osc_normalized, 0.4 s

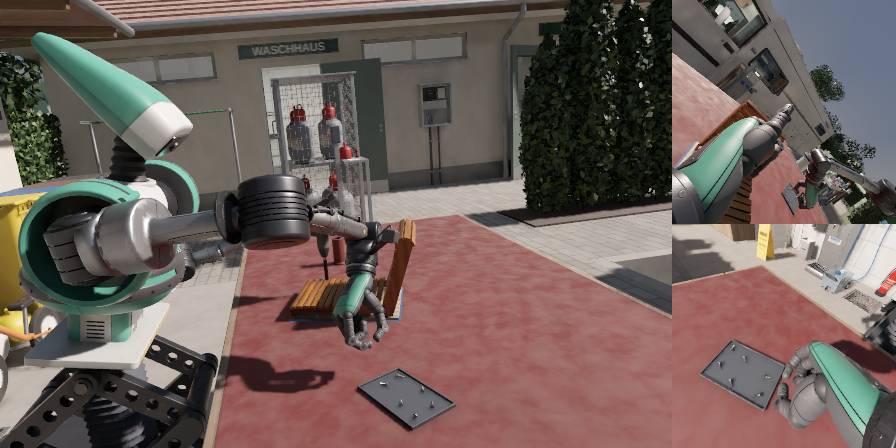R 504 -166 62, 34 -30 -89, -85 -49 -16, 0, tips 18 36 106, 18 59 108, 7 44 74, -10 40 66, -21 39 60. L 462 229 223, -1 -100 8, -99 0 -12, 0, tips 67 -95 79, 22 -46 80, 5 -43 79, -11 -36 74, -28 -43 75. Base. Camera 361 -936 481, 11 97 -22, 99 -14 -9

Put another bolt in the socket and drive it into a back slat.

[-0.044, -0.112, -0.160, 0.039, 0.262, 0.144, 1.00, 0.000, 0.000, 0.000, 0.000, 0.000, 0.000, 0.000, 0.000, 0.000, 0.000, 0.000, 0.000, 0.000, 0.000, 0.000, 0.000, 0.000, 0.000, 0.000, 0.000, 0.000, 1.00, 0.000, 0.000, 0.000, 0.000, 0.000, 0.000, 0.000, 0.000, 0.000, 0.000, 0.000, 0.000, 0.000, 0.000, 0.000, 0.000, 0.000, 0.000]
